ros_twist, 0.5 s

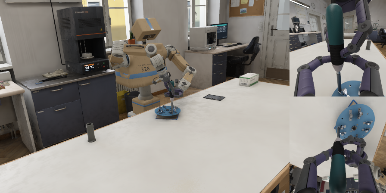R 502 -179 188, 13 37 -92, -94 34 1, 24, tips 0 -19 145, 0 21 145. L 506 -187 162, 42 -91 1, -91 -42 0, 24, tips 0 20 129, 0 -21 130. Base. Camera 1536 -1216 643, -75 59 -31, 63 77 -7

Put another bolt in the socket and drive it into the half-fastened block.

right_twist: {linear: {x: 0.000, y: -0.001, z: -0.005}, angular: {x: 0.00, y: 0.00, z: 0.00}}
right_gripper: {position: 0.009}
right_thumb: {thumb_x: 0.000, thumb_y: 0.000, thumb_z: 0.000}
right_index: {index_x: 0.000, index_y: 0.000, index_z: 0.000}
left_twist: {linear: {x: -0.001, y: 0.000, z: -0.004}, angular: {x: 0.00, y: 0.00, z: 0.00}}
left_gripper: {position: 0.010}
left_thumb: {thumb_x: 0.000, thumb_y: 0.000, thumb_z: 0.000}
left_index: {index_x: 0.000, index_y: 0.000, index_z: 0.000}
cmd_vel: {linear: {x: 0.000, y: 0.000}, angular: {z: 0.000}}
